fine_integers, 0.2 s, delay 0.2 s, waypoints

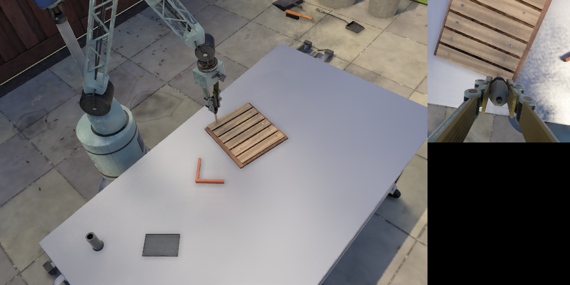R 550 -123 155, 0 -1 -100, -83 -56 0, 30. Base. Camera 367 -1346 1404, 8 62 -78, 96 -25 -10
54968,-12307,15504,27665,-14746,135,3045,0,0,0

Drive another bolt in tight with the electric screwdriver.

54975,-12319,15210,27739,-14722,50,1494,-8,-11,-1
